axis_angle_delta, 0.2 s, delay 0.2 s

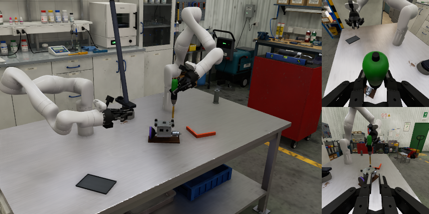R 449 -300 252, 0 100 -9, 100 0 0, 16. L 406 45 295, -21 -80 -56, -97 25 0, 34. Camera 1560 -1043 804, -71 61 -36, 64 77 4

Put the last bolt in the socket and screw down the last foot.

right position: 0.0 0.0 0.0; rotation: 0.91 0.28 0.29 0.1
left position: 0.0 0.0 -0.3; rotation: -0.15 0.59 -0.80 0.1; gripper: 0.0
